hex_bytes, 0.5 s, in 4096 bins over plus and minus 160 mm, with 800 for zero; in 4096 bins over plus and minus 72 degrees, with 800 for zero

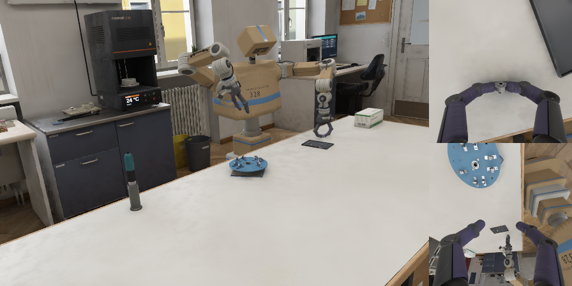R 113 367 1632, 39 90 20, -42 -1 91, 56, tips 0 -36 146, 0 36 146. L 596 640 1959, -1 100 0, -94 0 -33, 14, tips 0 16 129, 0 -15 130. Base. Camera 643, -2 31 95, 100 7 0

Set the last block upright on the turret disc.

8008008008008008008D98008008008008008007FF80C6B6800800800FFF800800800800800800800800800
